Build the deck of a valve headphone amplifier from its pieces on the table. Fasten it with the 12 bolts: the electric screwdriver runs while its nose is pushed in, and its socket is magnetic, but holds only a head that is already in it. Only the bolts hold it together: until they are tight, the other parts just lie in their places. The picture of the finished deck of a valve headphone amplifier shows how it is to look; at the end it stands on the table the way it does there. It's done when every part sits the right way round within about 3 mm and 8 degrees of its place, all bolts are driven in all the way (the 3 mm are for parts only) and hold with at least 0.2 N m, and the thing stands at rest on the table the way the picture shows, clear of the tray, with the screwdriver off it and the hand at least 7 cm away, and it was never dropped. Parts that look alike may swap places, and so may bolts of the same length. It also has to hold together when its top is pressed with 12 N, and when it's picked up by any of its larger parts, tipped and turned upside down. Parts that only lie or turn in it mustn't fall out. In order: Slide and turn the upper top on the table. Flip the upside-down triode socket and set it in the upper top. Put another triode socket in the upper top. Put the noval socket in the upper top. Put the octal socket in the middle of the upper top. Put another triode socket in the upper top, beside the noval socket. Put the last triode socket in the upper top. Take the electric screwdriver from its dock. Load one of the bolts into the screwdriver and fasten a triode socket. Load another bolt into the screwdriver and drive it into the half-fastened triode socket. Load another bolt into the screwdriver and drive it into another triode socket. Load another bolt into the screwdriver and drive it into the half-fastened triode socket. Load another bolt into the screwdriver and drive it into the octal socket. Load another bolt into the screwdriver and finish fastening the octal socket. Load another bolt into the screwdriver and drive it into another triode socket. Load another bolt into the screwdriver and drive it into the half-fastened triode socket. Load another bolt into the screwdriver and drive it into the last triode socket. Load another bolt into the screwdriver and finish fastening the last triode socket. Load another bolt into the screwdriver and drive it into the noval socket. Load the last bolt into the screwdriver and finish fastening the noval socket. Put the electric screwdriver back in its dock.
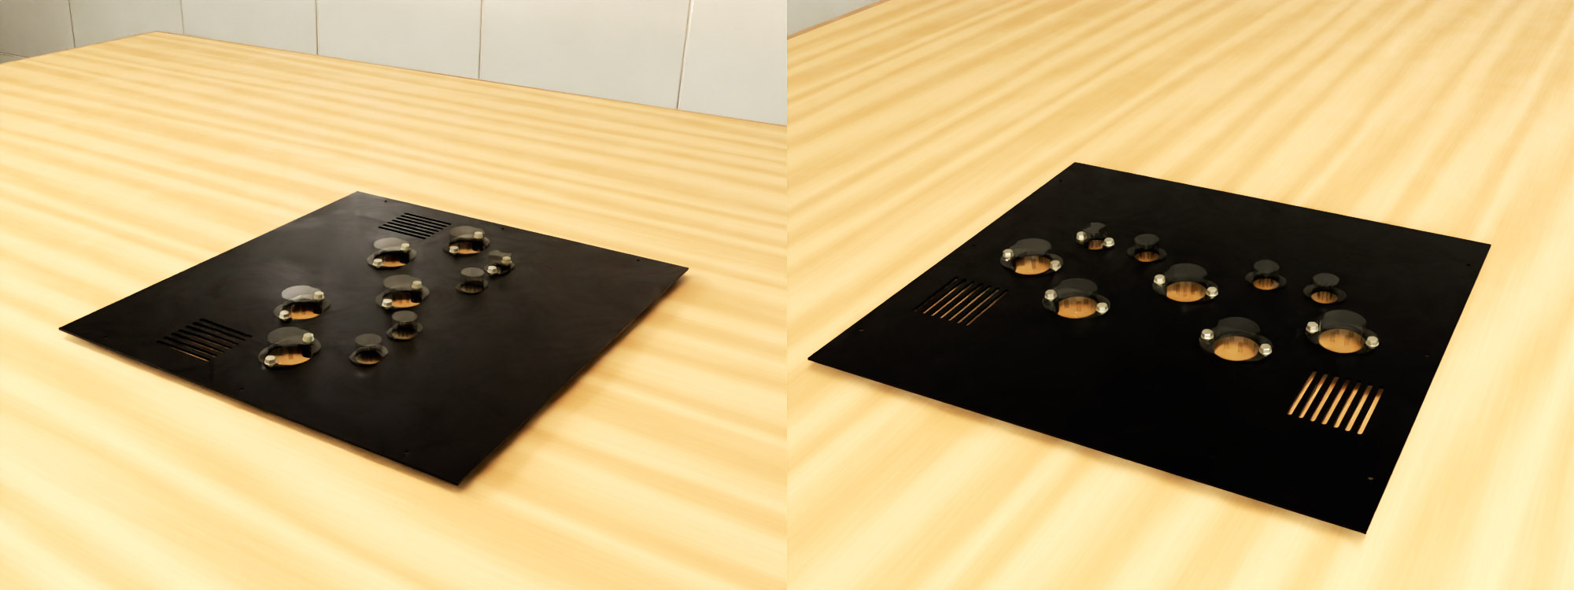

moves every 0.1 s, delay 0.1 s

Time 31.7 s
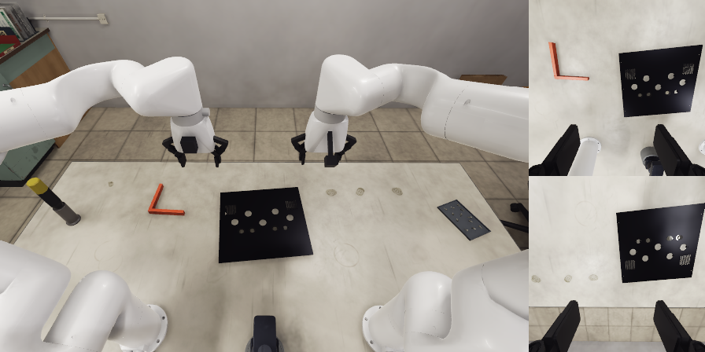C549 R537634377501600500400501500089e593564286 L452634374500600500600500500089e377575299

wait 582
R502503501500502500500 L502503499500497500497
R504507503500506500500 L505507498500493500500
R509515507500514500491 L509515495500486500489
R513523511500521500500 L513523492500478500500
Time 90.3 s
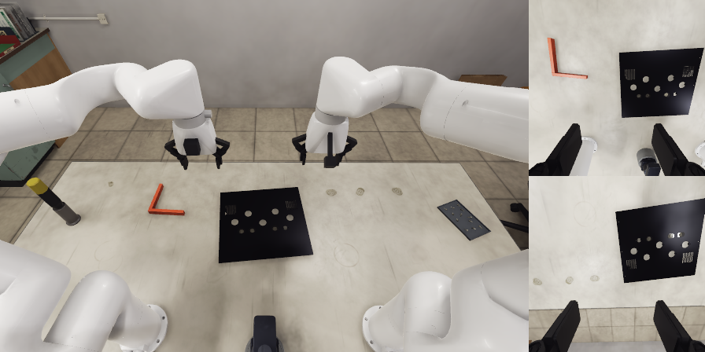C549 R538636378501600500400501506089e593564286 L454636373500600500600500506084e378575299

R517530515500527500484 L518531489500472500489
R519535517500531500500 L521535488500468500500
R521537520501533500488 L522536488500466500488e520490496
R522539520501534500500 L521534488501466499500
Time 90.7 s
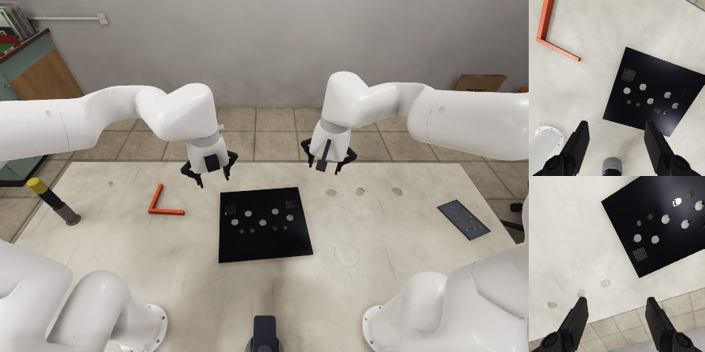C549 R545648384501600499410501543072e588563288 L461648369499600499589501545069e385571296

R521539521501534501490 L523535488501466499487
R521539520500534501500 L523535488501466499500
R521539521501534500490 L524536488500466500487
R522541520501534500500 L524536489500466499500
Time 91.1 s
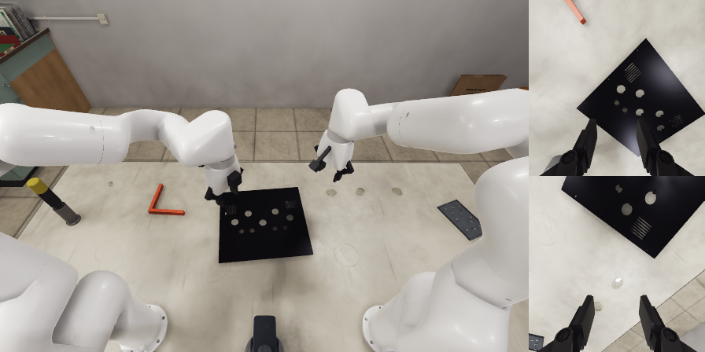C549 R554664392501600499441501580056e578564295 L471663364500600500558500582051e396566295

R520540519501533500491 L523536489501467499488
R520540519501534500500 L523537487501466499500
R515534516501530500494e472514525 L520534489501469499491
R511528510501525500500 L514530492501473499500
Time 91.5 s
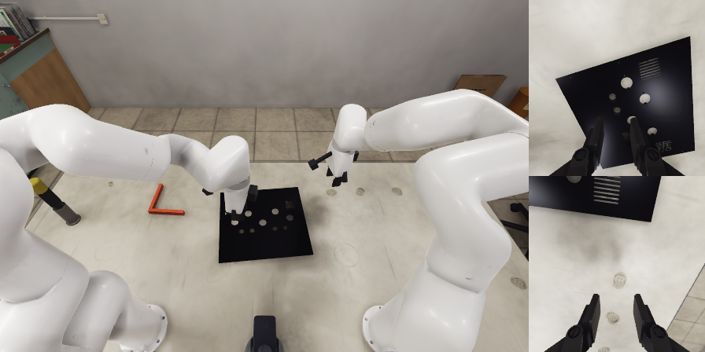C549 R562680400501600499484501599041e566568306 L480677360500600500514500599033e414564294

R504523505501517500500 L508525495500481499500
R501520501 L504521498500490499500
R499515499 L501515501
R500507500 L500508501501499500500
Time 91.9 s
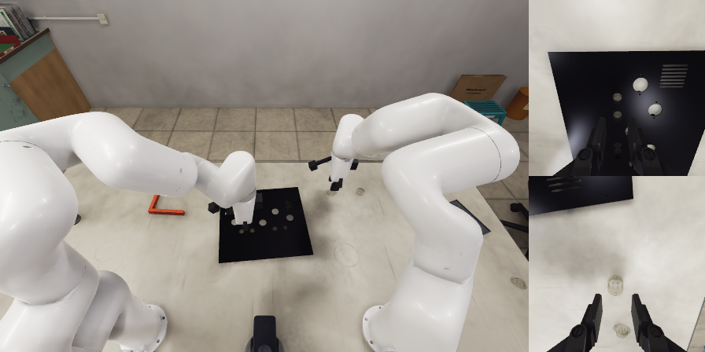C549 R564690402501600499504501600039e559572312 L483687358500600500491500600029e428564293

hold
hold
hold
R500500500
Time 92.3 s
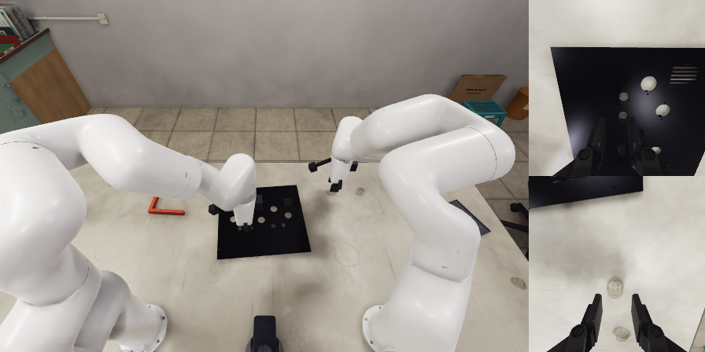C549 R564691402501600500504500600039e559573313 L483688358500600500490500600029e430565292

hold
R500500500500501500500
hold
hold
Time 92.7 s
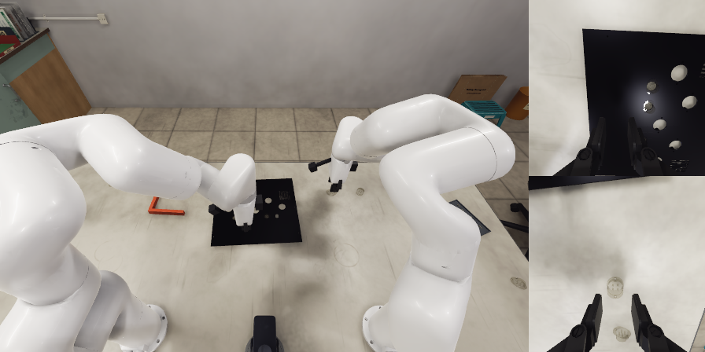C549 R564691402501600500505500600039e559573313 L483688358500600500490500600029e430565292

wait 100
L499501502
L496504510500501500500
L492509521501502500500
L487517530501503500500e528509510
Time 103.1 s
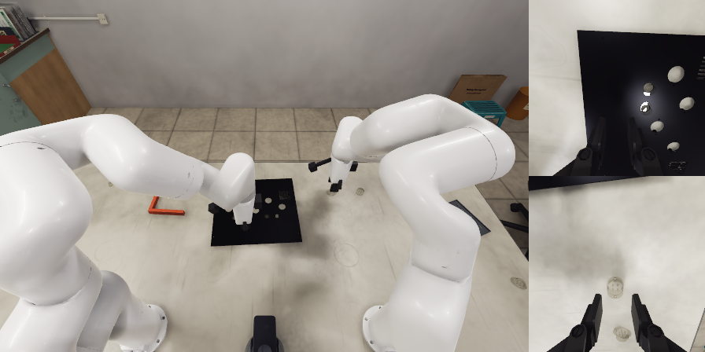C549 R564691402501600500504500600039e559573313 L482689361500600501491499600029e432565292

L484522529500503500500
L484522523
L491514512499501499500
L496506504
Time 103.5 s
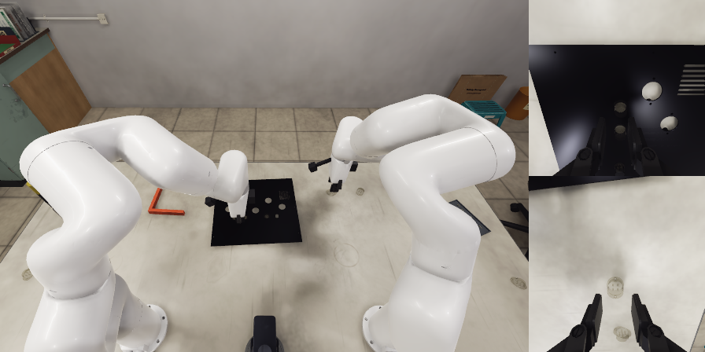C549 R564691402501600500504500600039e559573313 L476698371500600500495500600029e443569297

hold
L500500500
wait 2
L500500500500500500471
hold
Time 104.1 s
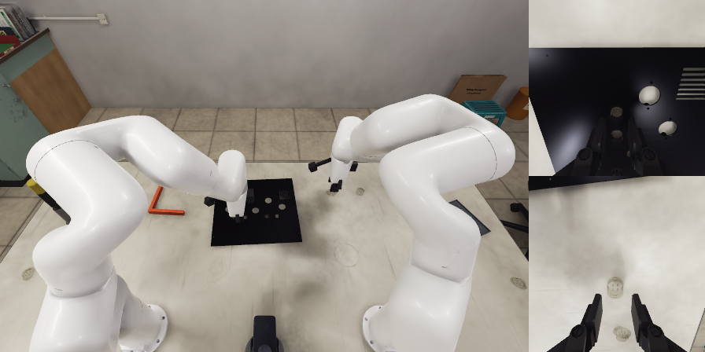C549 R564691402501600500504500600039e559573313 L476698372500600500495500600029e444570298

hold
hold
hold
hold
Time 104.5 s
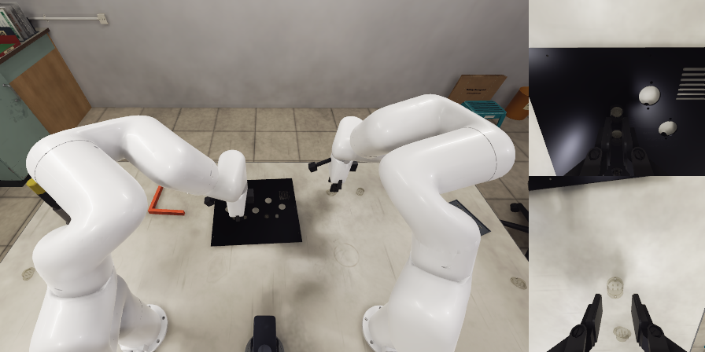C549 R564691402501600500504500600039e559573313 L476698372500600500495500600013e444570298

hold
hold
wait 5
L499500501500503500500
L499500502500509500500
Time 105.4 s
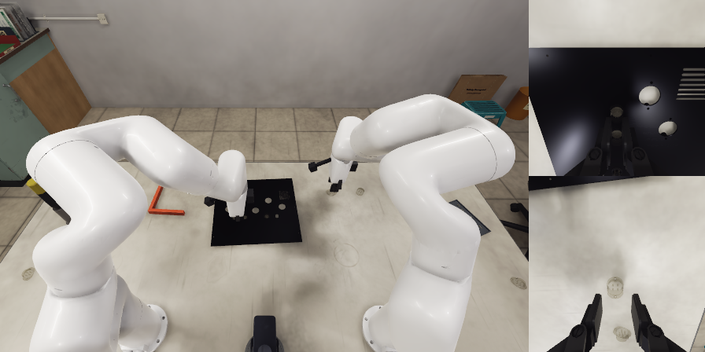C549 R564691402501600500504500600039e559573313 L476698372500600500495500600013e444570298

L498500503500515500500
L499500503500518500500
L499500504501518500500
L500500505501518499500
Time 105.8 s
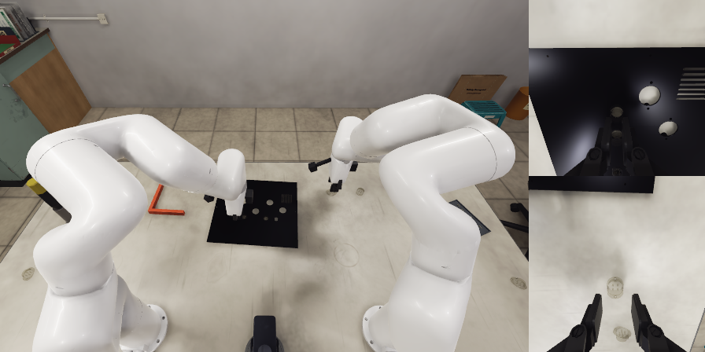C549 R564691402501600500504500600039e559573313 L475698373500600499510501599013e444570300

L500500504500518500500
L501500505500518500500
L502500504500518500500
L502500505500518500500
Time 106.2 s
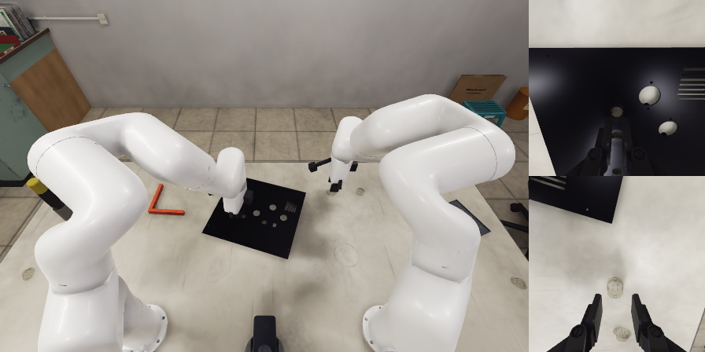C549 R564691402501600500504500600039e559573313 L474698375500600500534500594013e443571301

L502500505500518500500
L504500506501519499500
L503500504500517500500
L504500505500517500500
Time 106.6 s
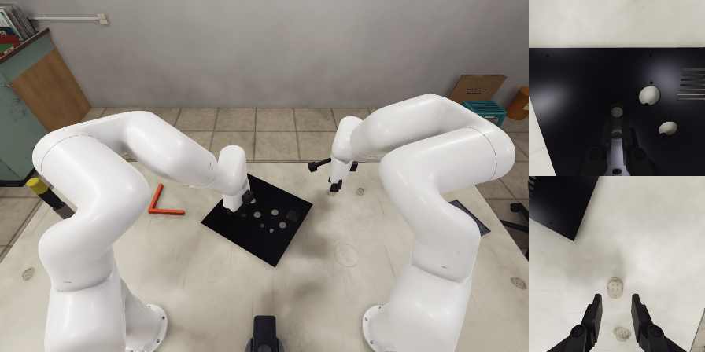C549 R564691402501600500504500600039e559573313 L475698377500600500555500583013e444571303

L504501505500518500500
L505500504500518500500
L505500503500518500500
L506499503500518500500
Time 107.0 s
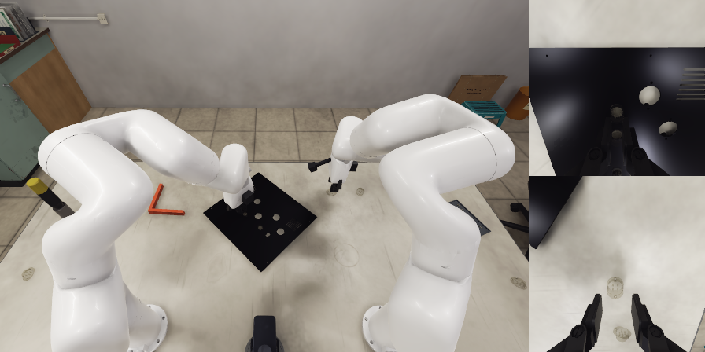C549 R564691402501600500504500600039e559573313 L477698379500600500573500568013e444572305

L506499505500518500500
L507499505500518500500
L508499504500518500500
L509499503500517499500e504503502
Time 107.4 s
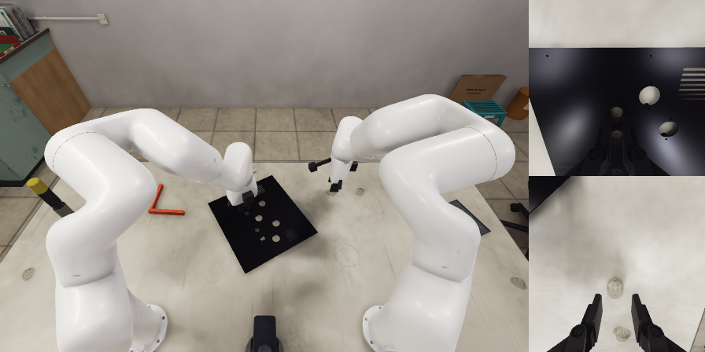C549 R564691402501600500504500600039e559573313 L479698381499600500588501548013e444573306

L509500503500516499500
L509500503500516500500
L510500502500516500500
L510500501500517500500
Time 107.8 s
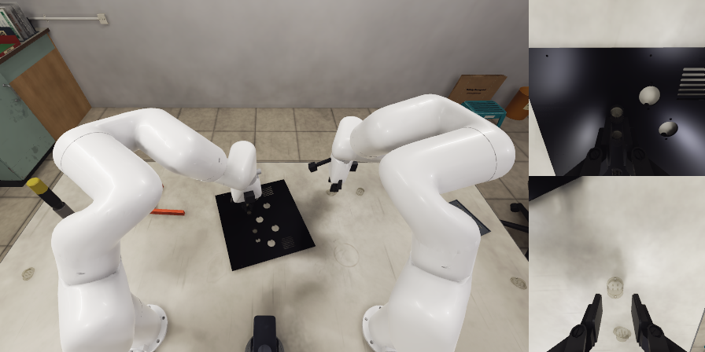C549 R564691402501600500504500600039e559573313 L483698382500600500596500526013e446574308

L508500501500513500500
L504500500500507500500
hold
hold
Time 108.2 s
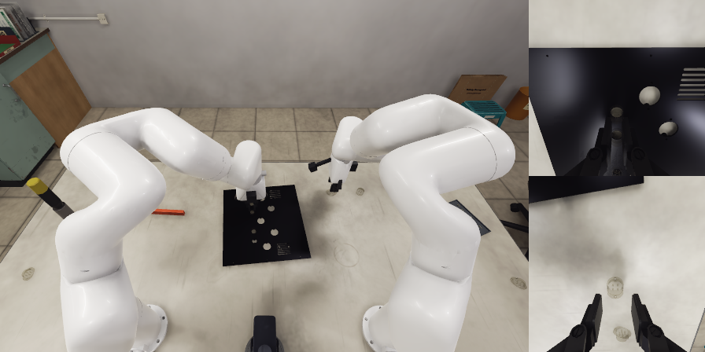C549 R564691402501600500504500600039e559573313 L486698382500600500600500510013e447574309

hold
hold
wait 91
L500499501500500500514
hold
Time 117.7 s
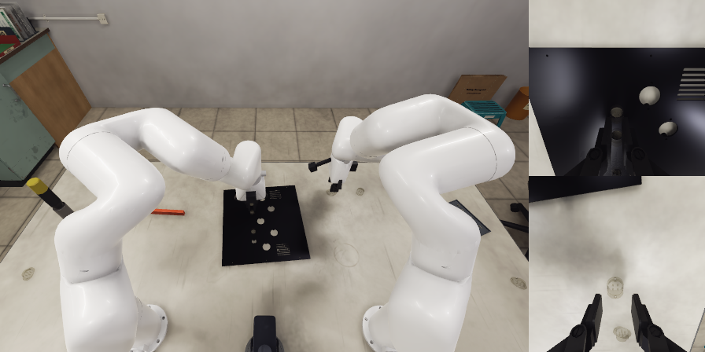C549 R564691402501600500504500600039e559573313 L486698382500600500600500509013e446574309

L500499500500500500512
hold
L500497499
L500488500
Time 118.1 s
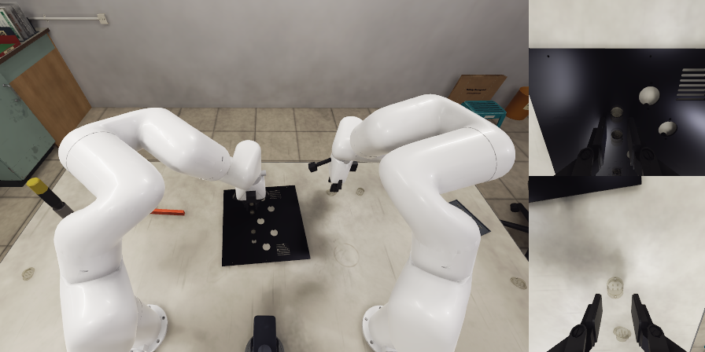C549 R564691402501600500504500600039e559573313 L486698382500600500600500509026e446574309

L500480501500498500500
L500480501500494498500
L501485499499488497500
L500488499498479495500
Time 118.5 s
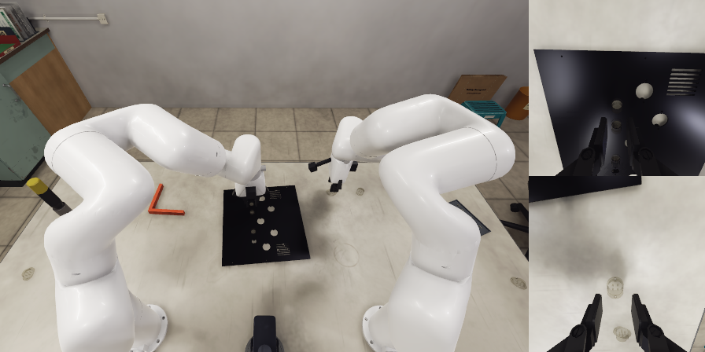C549 R564691402501600500504500600039e559573313 L486692383501600501599499512025e443572306

L501487499498471492500
L500487500497466491500
L500488500496465491500
L499488499495466491500
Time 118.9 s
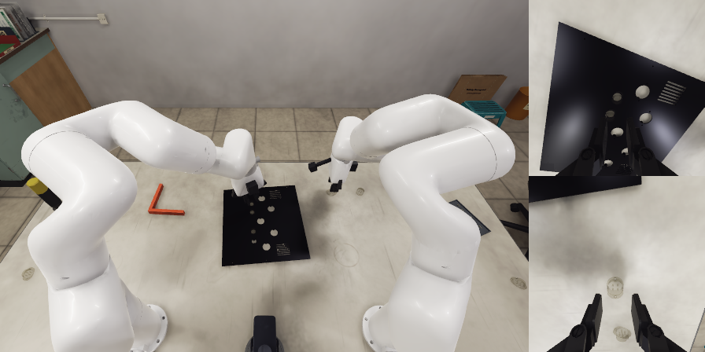C549 R564691402501600500504500600039e559573313 L486687382511599500587491548025e439570304

L496487499494465491500
L494488499492465491500
L494489499491466490500
L492490500490466490500
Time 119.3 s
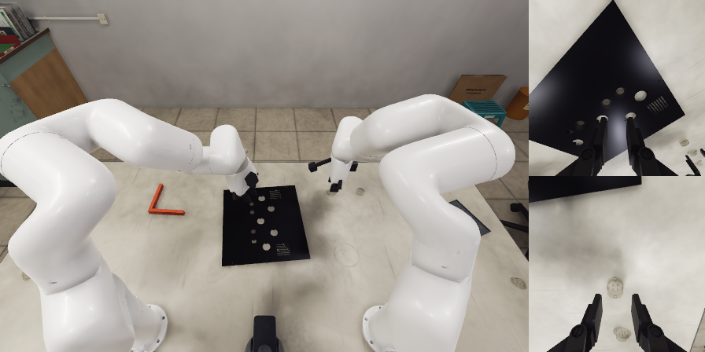C549 R564691402501600500504500600039e559573313 L485682382523597500553488584025e433567301

L491491499489467491500
L491491499488467491500
L490492499487467491500
L490494498486468491500
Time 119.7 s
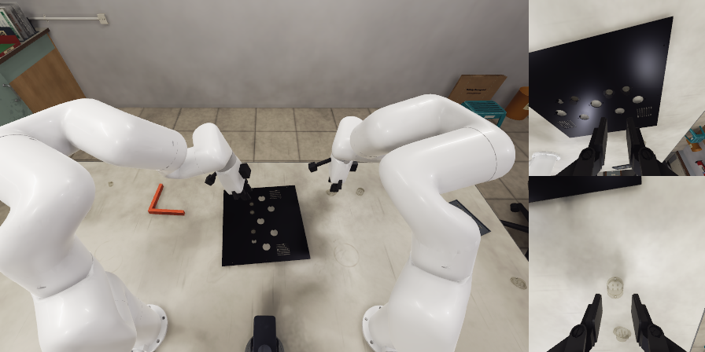C549 R564691402501600500504500600039e559573313 L482678382536593500506498600025e428565299

L491494498485469491500
L489493498484469490500
L490492498483470490500
L488493497481470491500
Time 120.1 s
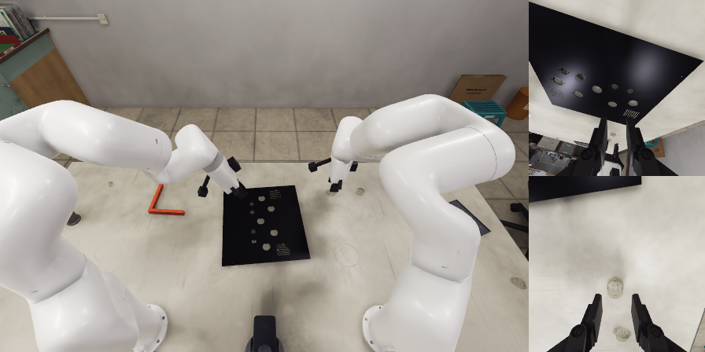C549 R564691402501600500504500600039e559573313 L478675381548587500463520591025e423564297

L489493497480471491500
L489493498480472491500
L489492499479472491500
L489493498477473490500
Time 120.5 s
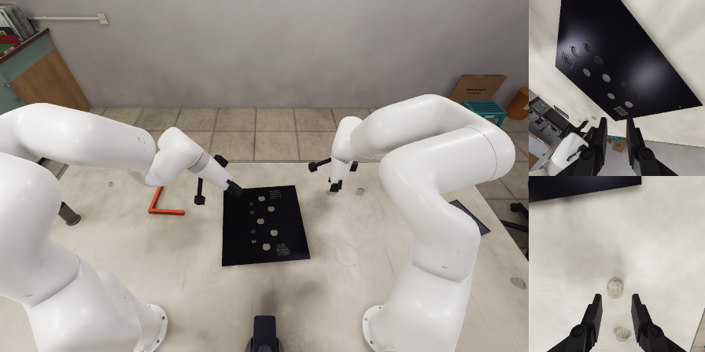C549 R564691402501600500504500600039e559573313 L473672380559580500435548559025e419564295

L489493498477474490500
L489493498476475491500
L490492498476475491500
L489493497474476491500
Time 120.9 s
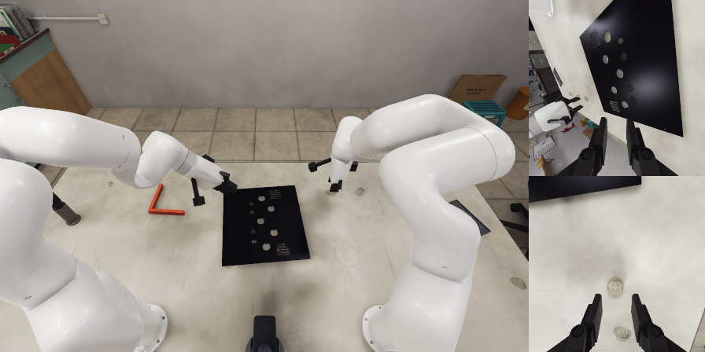C549 R564691402501600500504500600039e559573313 L469669379570572500429569513025e416564294

L489493497474477491500
L489493498473478491500
L489492499472478490500
L488492500471480490500
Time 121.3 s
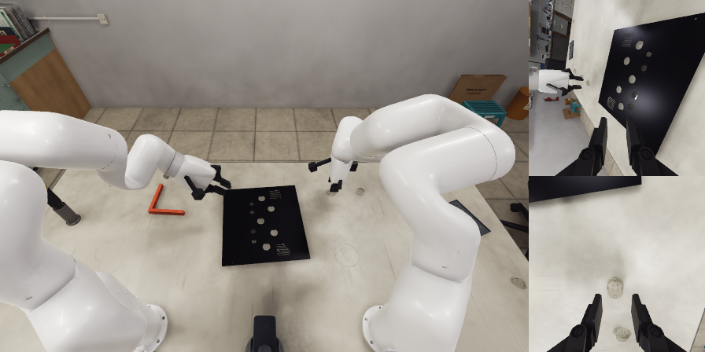C549 R564691402501600500505500600039e559573313 L464666378578562500442573463025e415564294

L489492500470481490500
L489492499470482491500
L490493498469483491500
L489493498469484491500
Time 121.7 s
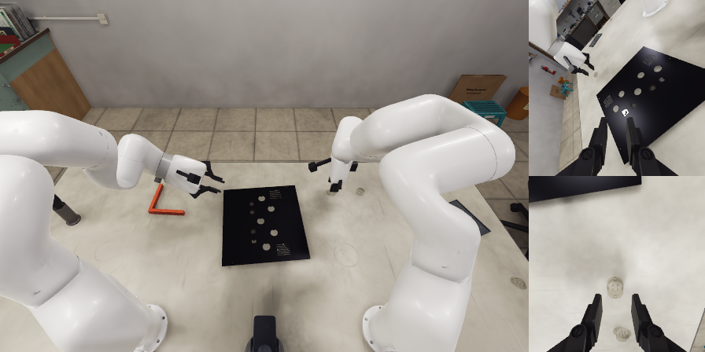C549 R564691402501600500504500600039e559573313 L460663378586551500468555423025e415564296

L489493499469485491500
L489493499471486491500e507503511
L492495499475489492500
L494496499482493495500
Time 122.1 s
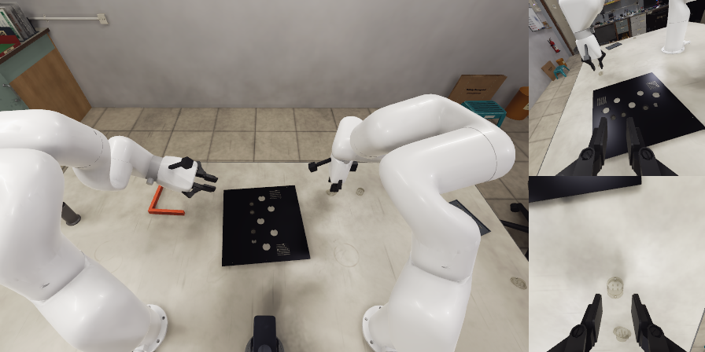C549 R564691402501600500504500600039e559573313 L455660377592540500492518402025e416565299

L496498499489496497500
L498499499495499498500
hold
hold
